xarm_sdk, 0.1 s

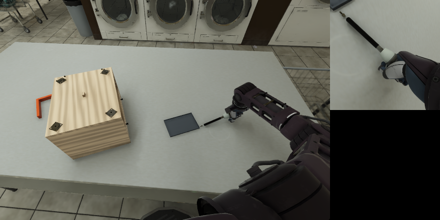R 347 -514 21, -53 -12 -84, 84 -23 -50, 0, tips 29 53 86, 16 30 59, 5 29 59, -8 26 55, -18 25 53. Base. Head -26 51. Camera 119 -37 633, 56 -27 -78, -44 -90 0
arm.set_servo_cartesian([347.2, -513.9, 20.8, -149.2, 12.8, 82.4])
arm.set_gripper_position(0)
arm.move_thumb(29.5, 53.3, 86.1)
arm.move_index(16.4, 30.0, 58.7)
arm.move_middle(4.5, 28.6, 58.6)
arm.move_ring(-7.5, 25.6, 55.0)
arm.move_little(-18.2, 24.5, 53.3)
base.move(0.0, 0.0, 0.0)
head.move(-25.8, 51.4)

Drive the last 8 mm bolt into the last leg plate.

arm.set_servo_cartesian([347.5, -513.4, 21.1, -149.5, 12.6, 82.4])
arm.move_thumb(28.4, 55.6, 85.2)
arm.move_index(17.2, 38.9, 45.7)
arm.move_middle(3.7, 38.6, 50.5)
arm.move_ring(-8.7, 35.8, 46.3)
arm.move_little(-17.2, 33.5, 39.3)
head.move(-25.7, 51.4)
